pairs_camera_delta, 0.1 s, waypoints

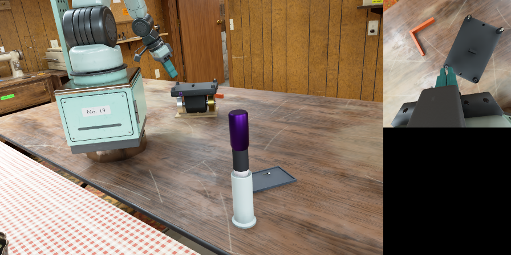R -77 -221 1318, 48 74 47, 43 27 -86, 6. Camera 408, -10 -93 -35

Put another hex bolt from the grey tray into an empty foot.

position x=-1 y=+8 z=+7 rotation rx=+0.3 ry=+0.0 rz=-0.1 grip=-6
